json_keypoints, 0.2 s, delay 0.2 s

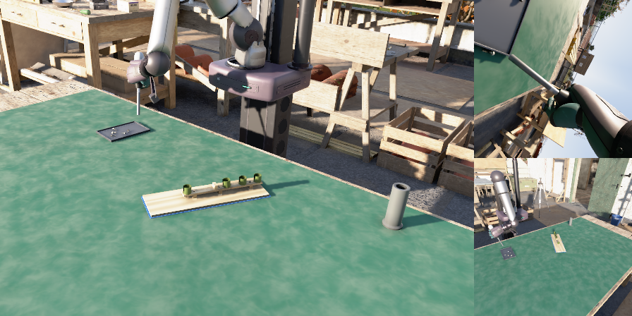R 272 -271 128, -81 -42 -41, 51 -84 -15, 0, tips 35 64 102, 20 38 68, 5 37 68, -9 32 64, -22 30 61. Base. Camera 1290 919 604, -71 -54 -44, -62 78 5
{"arm": {"points": [369.6, -220.7, 177.3, 267.4, -262.3, 129.2, 277.6, -279.2, 126.1], "thumb": [35.0, 64.4, 102.5], "index": [20.2, 37.8, 68.3], "middle": [5.4, 36.6, 68.2], "ring": [-9.4, 31.6, 63.9], "little": [-21.7, 30.4, 61.5]}, "base": [0.0, 0.0, 0.000]}

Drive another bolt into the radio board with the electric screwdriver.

{"arm": {"points": [400.7, -184.6, 159.7, 299.0, -247.8, 147.1, 311.0, -263.7, 145.4], "thumb": [33.8, 65.9, 101.7], "index": [21.6, 45.8, 56.3], "middle": [4.8, 44.6, 56.2], "ring": [-10.7, 41.7, 55.0], "little": [-21.7, 39.5, 48.7]}, "base": [0.0, 0.1, 0.000]}
